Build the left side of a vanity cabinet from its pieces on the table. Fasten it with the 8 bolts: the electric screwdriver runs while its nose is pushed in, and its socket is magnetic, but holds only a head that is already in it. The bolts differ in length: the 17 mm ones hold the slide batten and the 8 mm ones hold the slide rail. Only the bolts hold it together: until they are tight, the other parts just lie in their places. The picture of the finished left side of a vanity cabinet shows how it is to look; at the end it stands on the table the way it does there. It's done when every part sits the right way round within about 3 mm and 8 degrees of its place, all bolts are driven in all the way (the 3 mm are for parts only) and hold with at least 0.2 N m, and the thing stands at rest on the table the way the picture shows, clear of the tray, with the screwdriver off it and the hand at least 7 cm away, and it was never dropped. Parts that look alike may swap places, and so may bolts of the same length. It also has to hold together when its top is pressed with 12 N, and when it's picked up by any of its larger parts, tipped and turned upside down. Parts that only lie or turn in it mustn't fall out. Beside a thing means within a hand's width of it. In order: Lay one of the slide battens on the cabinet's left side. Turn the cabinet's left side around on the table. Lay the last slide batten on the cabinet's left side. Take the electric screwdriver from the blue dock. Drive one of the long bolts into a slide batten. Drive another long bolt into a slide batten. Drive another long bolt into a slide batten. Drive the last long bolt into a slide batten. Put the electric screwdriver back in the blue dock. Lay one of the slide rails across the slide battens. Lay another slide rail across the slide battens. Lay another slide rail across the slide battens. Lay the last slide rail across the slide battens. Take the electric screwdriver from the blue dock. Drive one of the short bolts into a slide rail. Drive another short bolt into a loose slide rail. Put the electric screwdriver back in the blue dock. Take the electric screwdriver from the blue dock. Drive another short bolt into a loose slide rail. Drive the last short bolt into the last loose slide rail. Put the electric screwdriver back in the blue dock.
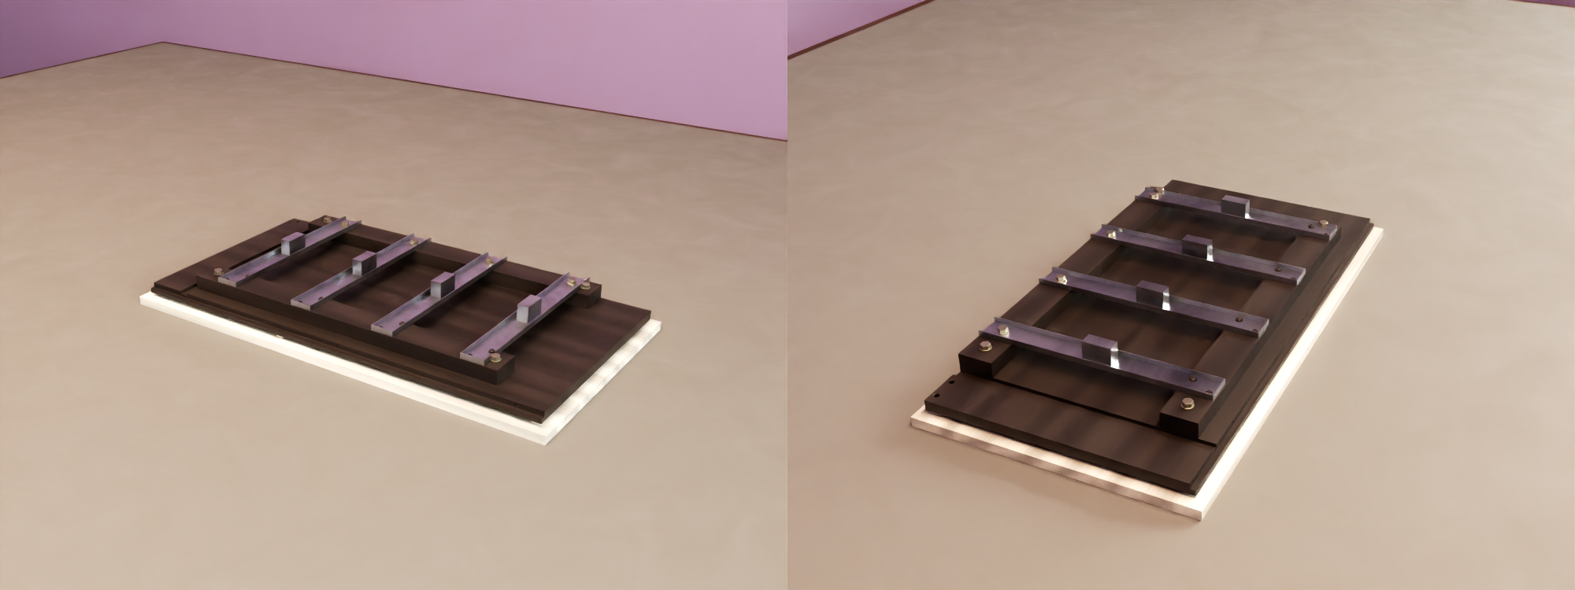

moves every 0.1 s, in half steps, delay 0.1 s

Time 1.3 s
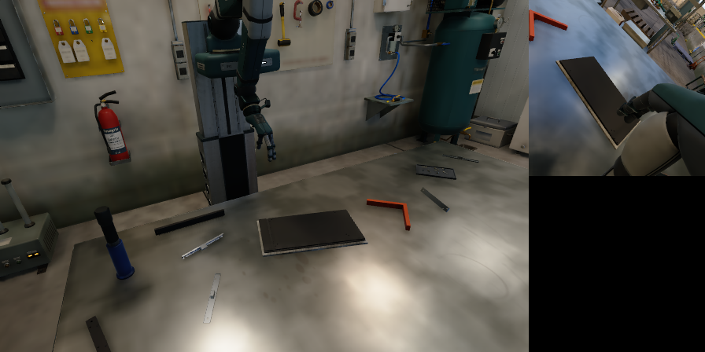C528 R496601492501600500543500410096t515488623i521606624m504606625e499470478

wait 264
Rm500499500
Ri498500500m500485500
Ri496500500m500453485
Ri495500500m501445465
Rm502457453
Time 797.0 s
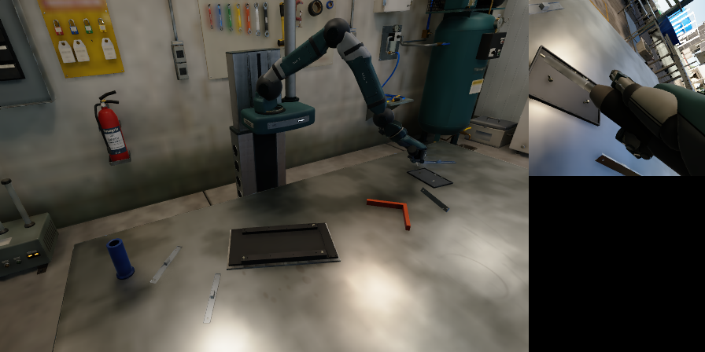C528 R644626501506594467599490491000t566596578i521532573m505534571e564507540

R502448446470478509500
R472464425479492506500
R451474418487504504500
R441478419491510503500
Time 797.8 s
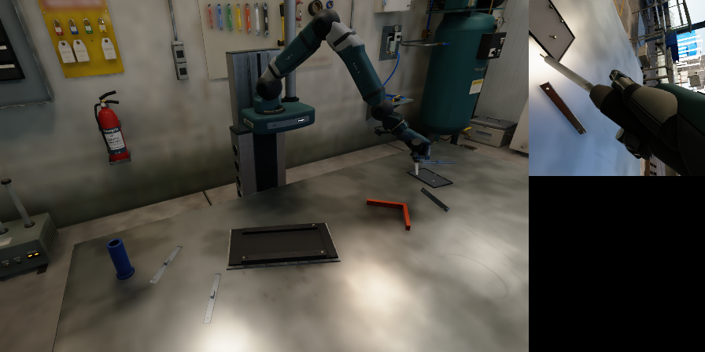C528 R626614470500585447600497494000t566596578i521532573m505534571e552500531

R422486422491510505500
R421486426491510505500
R417486435493510507500
R414488438494510505500
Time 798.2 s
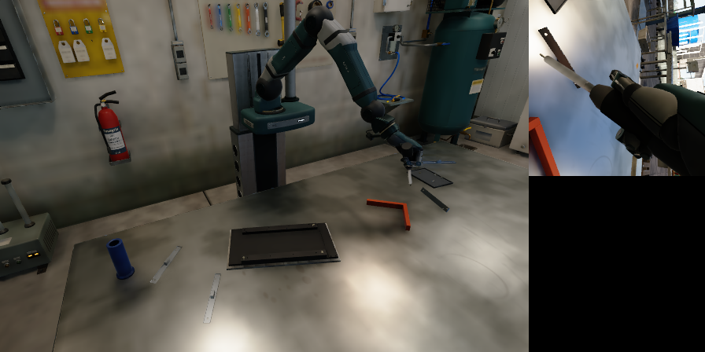C528 R607611454491581441599501486000t566596578i521532573m505534571e545498526

R414488440494512505500
R411490443493510507500
R410490447493510507500
R408488451493510507500
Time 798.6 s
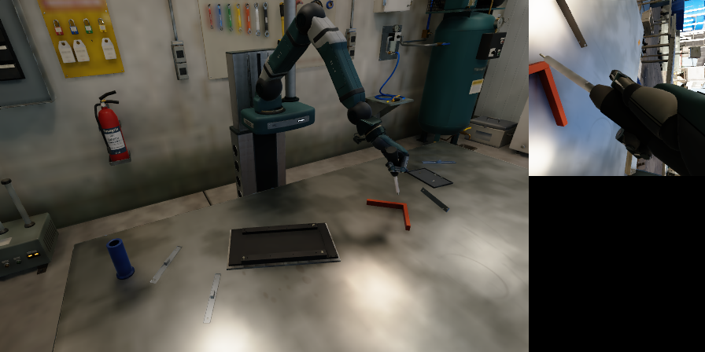C528 R589609442483577438598504478000t566596578i521532573m505534571e538496522

R407486456493510507500
R405484457493510507500
R404484458494512508500
R401484461494512508500
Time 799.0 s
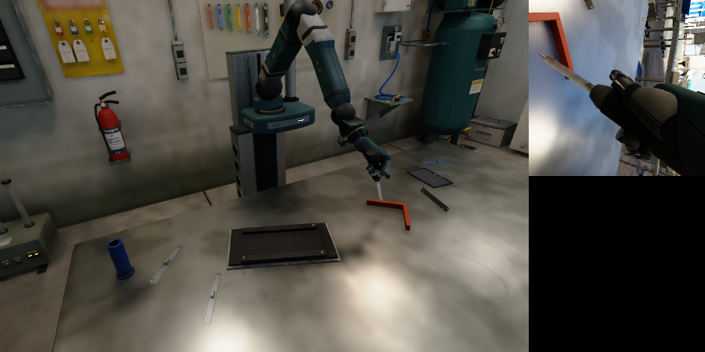C528 R572606435476573436596507472000t566596578i521532573m505534571e530493521

R398488467494512508500
R398488470494512508500
R399488471495512510500
R398488475495510510500
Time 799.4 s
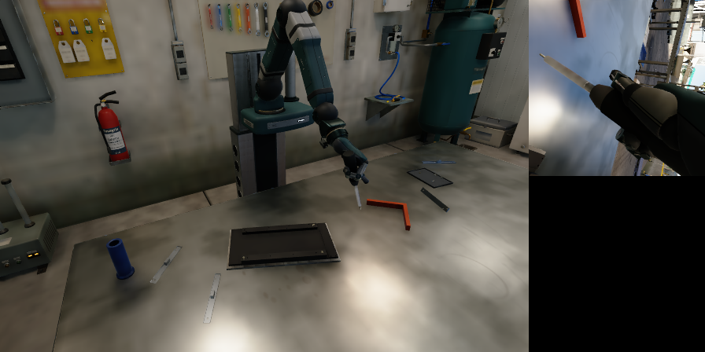C528 R551604428466568435593512464000t566596578i521532573m505534571e522491520

R397488481495512510500
R397486486495512510500
R394488492497512511500
R394490498497512511500
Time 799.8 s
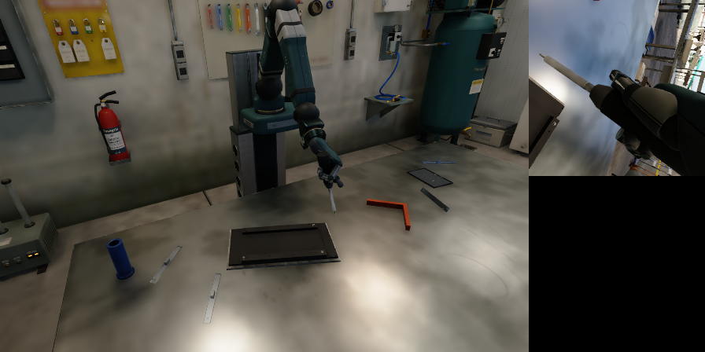C528 R527601425455563436588517455000t566596578i521532573m505534571e514489520

R397494503497512511500
R398494508497512511500
R395492510497512511500
R395488513497512511500
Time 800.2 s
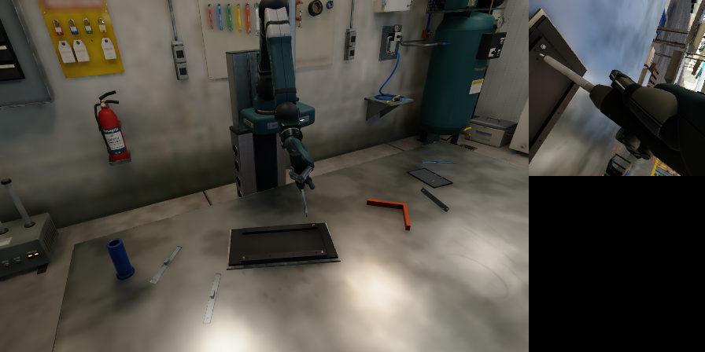C528 R508600427447558438583522449000t566596578i521532573m505534571e507487521

R393488517498512513500
R395492522498512513500
R397492525498512513500
R401494532500512511500
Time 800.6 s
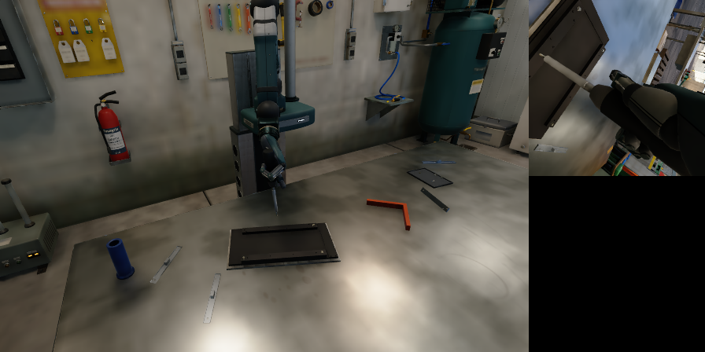C528 R484598432436551442576529441000t566596578i521532573m505534571e500485524

R405494536500512511500
R425504531500510508500
R456522517500506506500
R480526508
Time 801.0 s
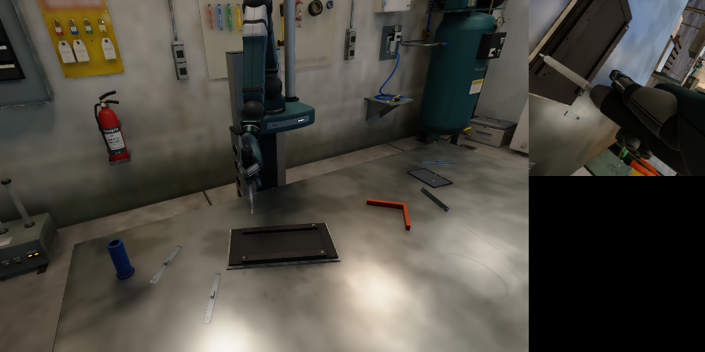C528 R472599437430547446571532437000t566596578i521532573m505534571e495485525

R494514503
hold
hold
hold
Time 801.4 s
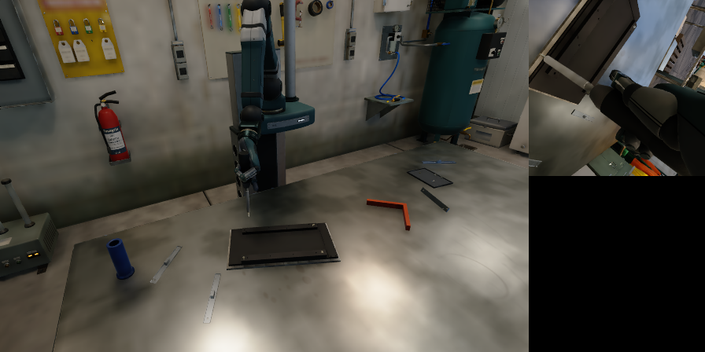C528 R471601438430546446570533437000t566596578i521532573m505534571e494486523

R500500500501500499500
R500498500
hold
hold
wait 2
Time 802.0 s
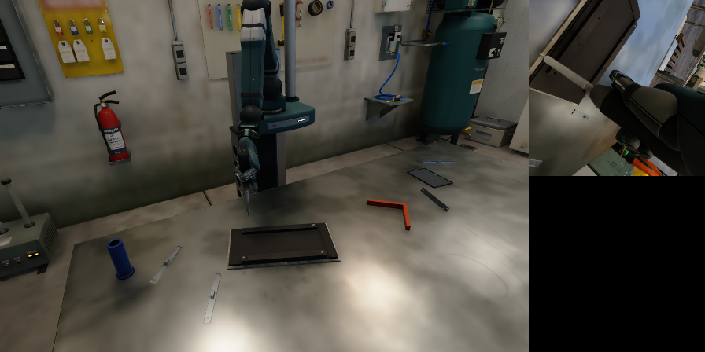C528 R471601438430547446570533437000t566596578i521532573m505534571e494486523

hold
hold
hold
hold
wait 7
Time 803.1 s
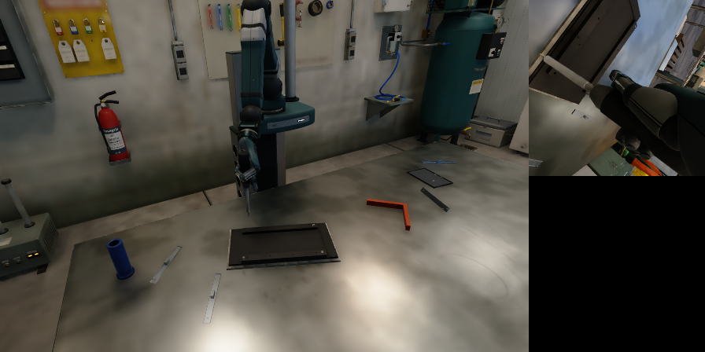C528 R471601438430547446570533437000t566596578i521532573m505534571e494486523

hold
hold
hold
hold
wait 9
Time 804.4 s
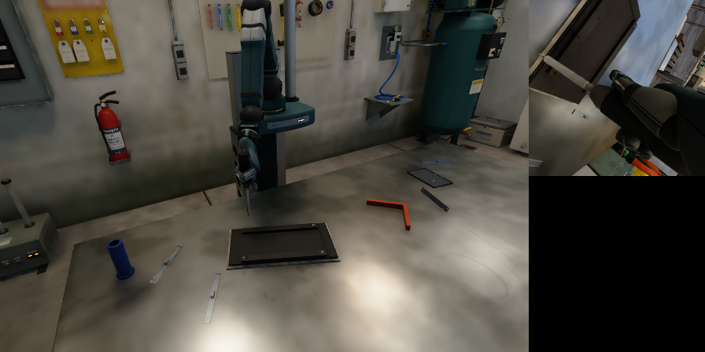C528 R471601438430547446570533437000t566596578i521532573m505534571e494486523

R502500493
R498504474
R494506456501500499500
R492504445502502496500
R492502447
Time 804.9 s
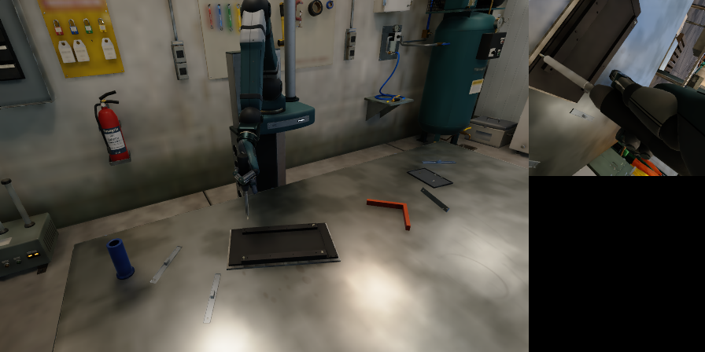C528 R470602430430547447570533437000t566596578i521532573m505534571e493489519

R496506463
R499510482
R502508493
R503504497
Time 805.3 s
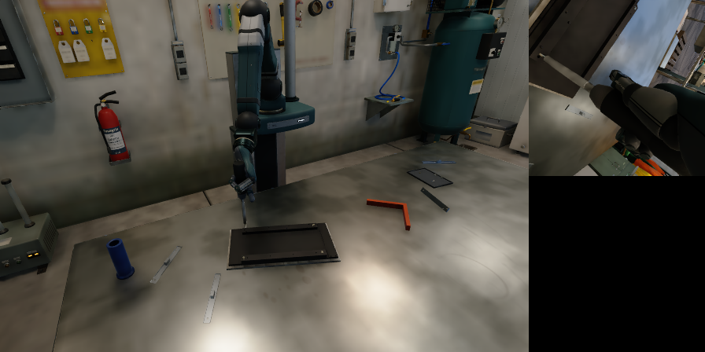C528 R468604424430548447570532436000t566596578i521532573m505534571e493492515

R504504499
hold
R503502500
R503502500
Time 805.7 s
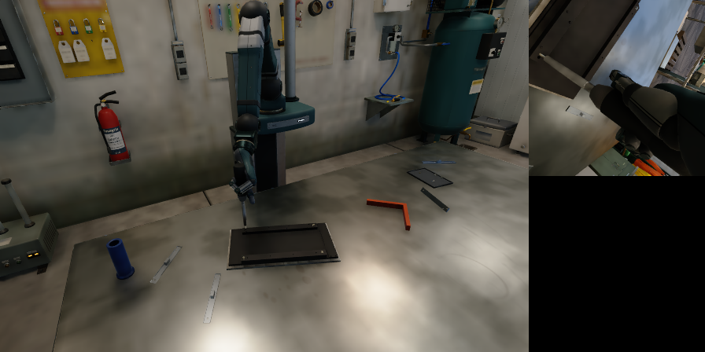C528 R469605424430548447570532436000t566596578i521532573m505534571e493493515

hold
hold
hold
hold
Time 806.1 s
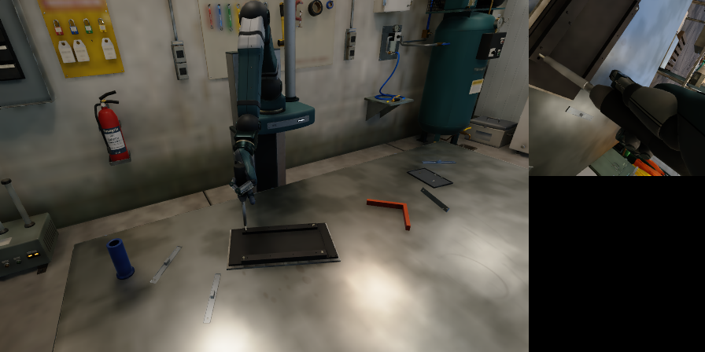C528 R469605424430548447570532436000t566596578i521532573m505534571e493493515

hold
hold
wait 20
R500498500
R500494500
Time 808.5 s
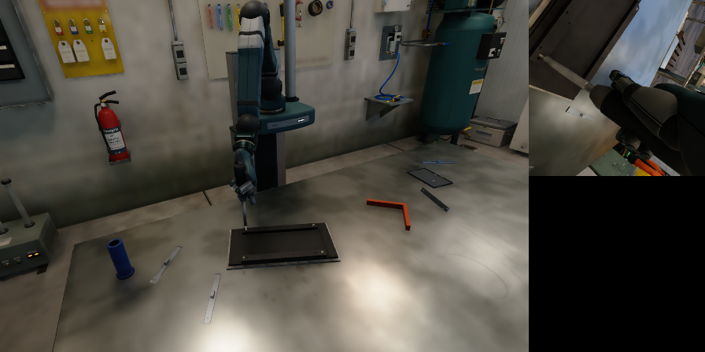C528 R469605424430548447570532436000t566596578i521532573m505534571e493493515

R497492500
R494496497500500500500
R493500496
hold
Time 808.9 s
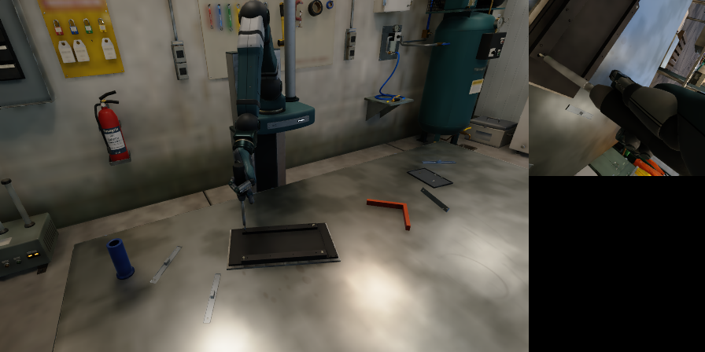C528 R468605423430548447570533436000t566596578i521532573m505534571e492493515

hold
R501500501
hold
R501502501
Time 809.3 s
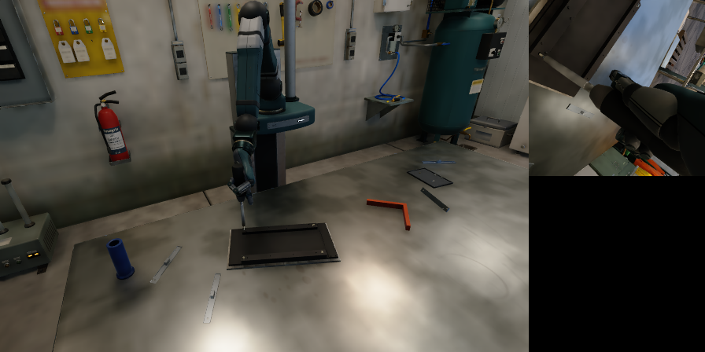C528 R468605424429548447570533436000t566596578i521532573m505534571e492493515

hold
hold
hold
hold
hold
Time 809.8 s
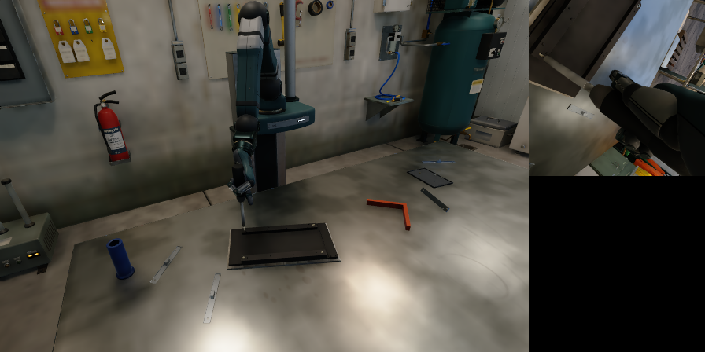C528 R468605424429547447570533436000t566596578i521532573m505534571e492493514

hold
hold
hold
hold
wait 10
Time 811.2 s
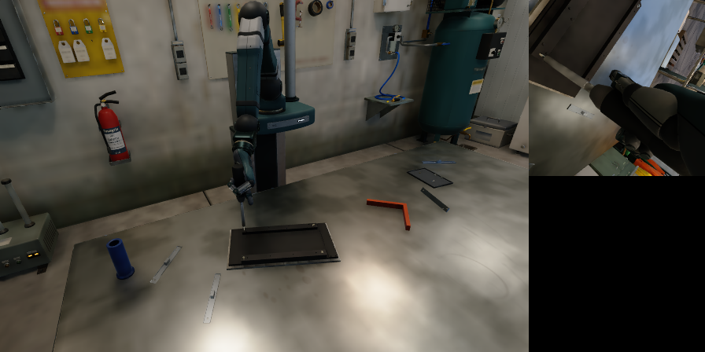C528 R468605424429547447570533436000t566596578i521532573m505534571e492493514

hold
hold
hold
hold
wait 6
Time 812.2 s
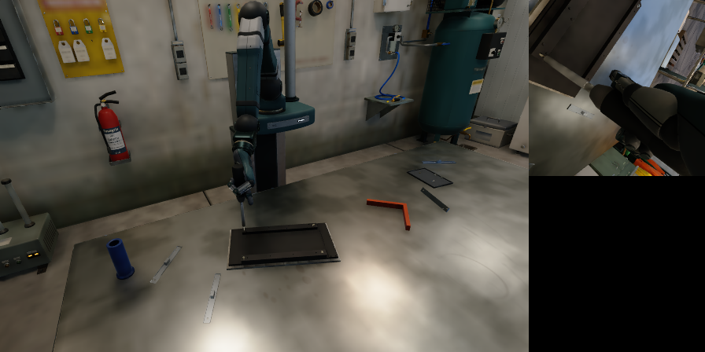C528 R468605424429547447570533436000t566596578i521532573m505534571e492493514

R500498500
R500494500
R503492500
R503494500
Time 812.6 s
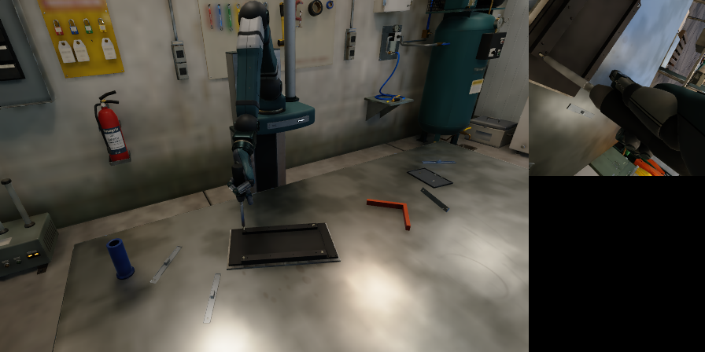C528 R468604424430547447570533436000t566596578i521532573m505534571e492493515

R501498499
hold
hold
R501500501
R501502501
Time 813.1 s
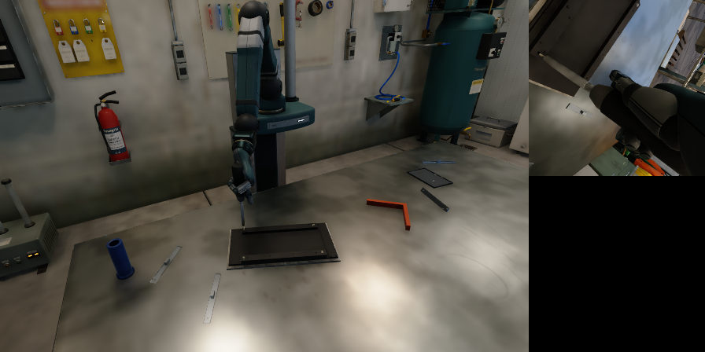C528 R468604423429547447570533436000t566596578i521532573m505534571e492493515

R501504501
hold
hold
R503500500
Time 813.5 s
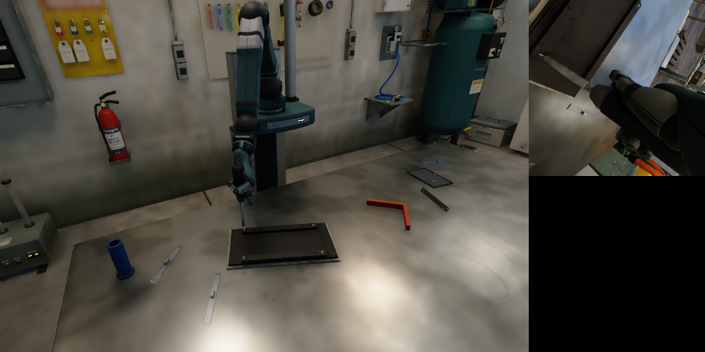C528 R468605424429548447570533436000t566596578i521532573m505534571e492493514

hold
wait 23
R501500501
R501504501
R501506501
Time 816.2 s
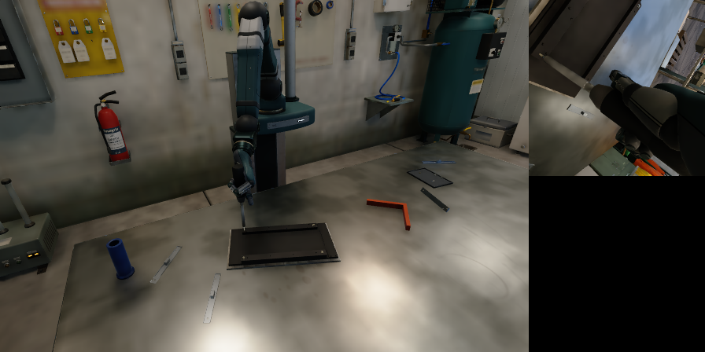C528 R468606424429548447570533436000t566596578i521532573m505534571e492493514

R500506500
R500504500
hold
R501500499
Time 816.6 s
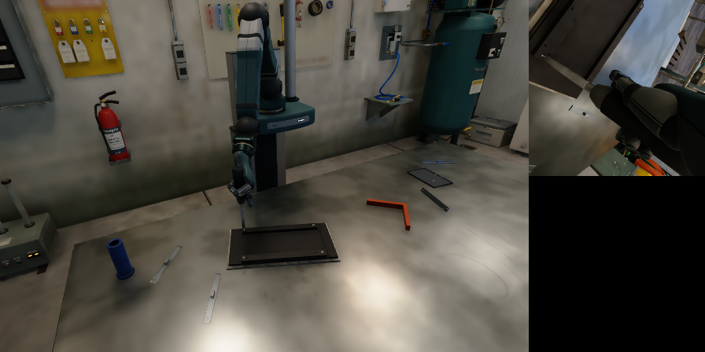C528 R467607424429547447570533436000t566596578i521532573m505534571e492494513

hold
R501500499
R500500500
hold
R500500500
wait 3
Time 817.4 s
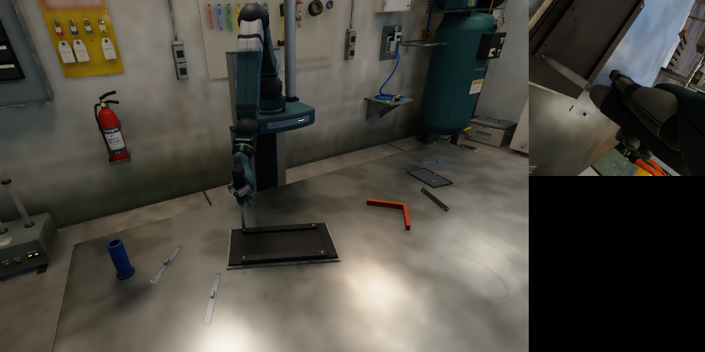C528 R467607423429548448570533436000t566596578i521532573m505534571e492495513

hold
R501498501500500500500
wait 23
R500502500
hold
hold
hold
